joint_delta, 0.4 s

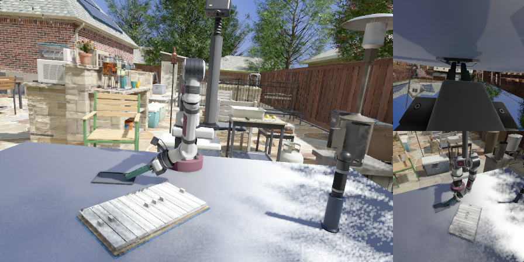R joints -5 59 137 -109 69 0, 205 -189 19, -7 -86 -51, 100 -8 0, 11. Camera 1064 57 396, -98 -1 -21, -3 100 7

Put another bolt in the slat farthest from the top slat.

R502511495494500507500
